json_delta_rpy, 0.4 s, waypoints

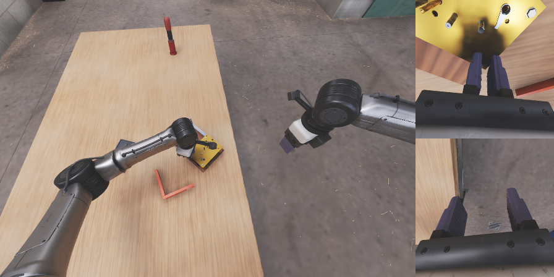R 451 -251 271, 0 0 -100, 46 -89 0, 60. L 497 91 57, 0 0 -100, -96 29 0, 12. Base. Head 2 62. Camera 224 2 703, 47 2 -88, 3 -100 0

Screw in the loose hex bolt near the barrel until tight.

{"right": {"position": {"x": 0.0, "y": 0.0, "z": 0.1}, "rotation": {"roll": 0.1, "pitch": 0.1, "yaw": 0.0}}, "left": {"position": {"x": -0.6, "y": -0.2, "z": 0.1}, "rotation": {"roll": 0.0, "pitch": 0.0, "yaw": 9.9}, "grip": 0.07}, "head": {"pan": -0.1, "tilt": -0.1}}
